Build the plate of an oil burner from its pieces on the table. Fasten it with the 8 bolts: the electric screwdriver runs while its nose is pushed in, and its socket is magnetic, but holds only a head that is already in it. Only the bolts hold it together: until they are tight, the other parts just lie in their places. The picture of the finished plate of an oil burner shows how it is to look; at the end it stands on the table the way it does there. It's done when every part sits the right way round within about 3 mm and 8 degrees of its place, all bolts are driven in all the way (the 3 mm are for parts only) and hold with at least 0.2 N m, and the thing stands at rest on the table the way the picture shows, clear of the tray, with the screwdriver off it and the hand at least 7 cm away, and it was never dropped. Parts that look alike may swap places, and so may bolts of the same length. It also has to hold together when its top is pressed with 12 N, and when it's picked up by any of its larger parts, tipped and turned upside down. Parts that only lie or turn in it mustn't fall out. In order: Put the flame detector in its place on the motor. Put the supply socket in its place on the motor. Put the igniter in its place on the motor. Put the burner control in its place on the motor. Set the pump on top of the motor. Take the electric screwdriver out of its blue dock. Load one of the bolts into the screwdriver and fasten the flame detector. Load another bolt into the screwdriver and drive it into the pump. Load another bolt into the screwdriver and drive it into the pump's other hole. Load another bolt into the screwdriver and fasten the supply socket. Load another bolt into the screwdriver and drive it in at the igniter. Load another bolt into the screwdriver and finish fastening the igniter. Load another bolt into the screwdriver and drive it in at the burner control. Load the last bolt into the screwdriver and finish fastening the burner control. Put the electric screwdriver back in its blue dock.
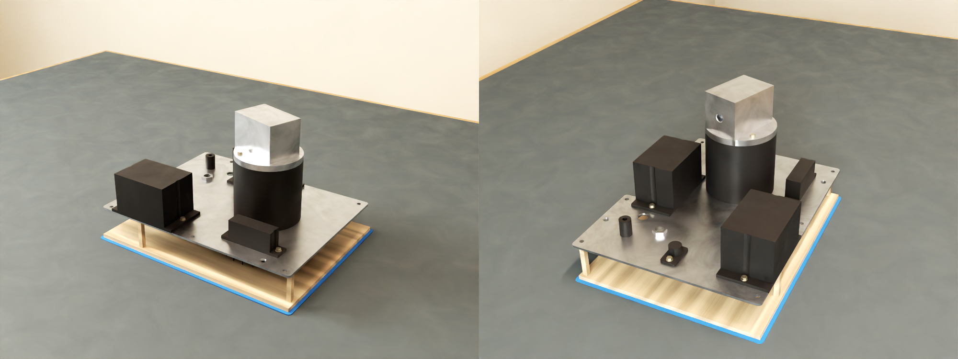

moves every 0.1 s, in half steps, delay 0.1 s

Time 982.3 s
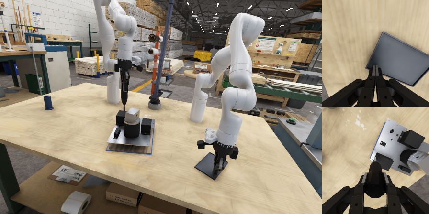C523 R456569462499600499539500408034e412454519 L567621373501600501529499596000e582482424

L499502504
L498502509
R497498500 L497500513
L496500517
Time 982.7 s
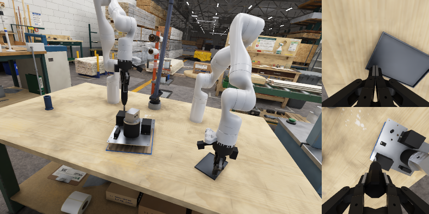C523 R456569462499600499539500408034e412454518 L566621374501600500529499596000e582481425

R500496497 L496502517
R503496497500500503500 L497502513
R504498498 L497502513
R503498503 L497502513
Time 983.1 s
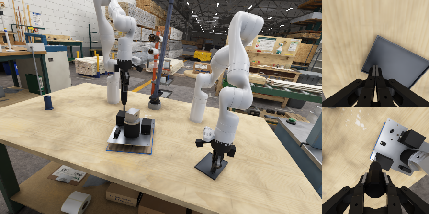C523 R456569462498600500539501408034e413454517 L566621377501600500529499596000e581480426

R499498504 L497502510
L498500506
R497498500 L500496503
R497500497 L500486500
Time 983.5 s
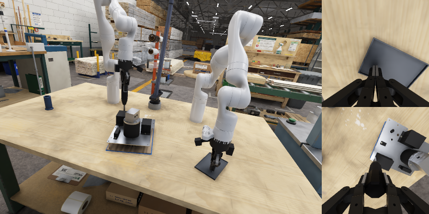C523 R456569462498600499539500408034e413454519 L565621379501600500529499596000e581479427

R498502499 L501474498
L500468497
L500466500
R500498500 L500468500
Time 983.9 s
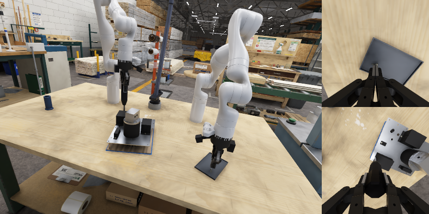C523 R456570462498600499539500408034e413454518 L565615379501600500529500596000e581476430

L501474498
L501482498
L498488499
L500494500
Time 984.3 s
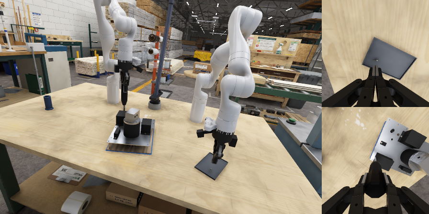C523 R456570462498600499539500408034e413454518 L565610379501600500529499596000e582474432

hold
hold
hold
L500500500
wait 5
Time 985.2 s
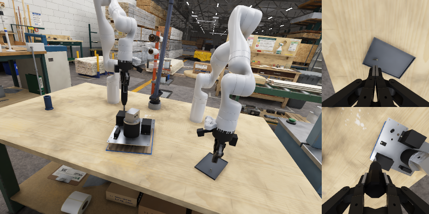C523 R456570462498600499539500408034e413454518 L565610379501600500529499596000e582474433

hold
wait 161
R500500500 L500500500500498500514
R500504500 L500500500500494500509
R500510500 L500500500500486500500
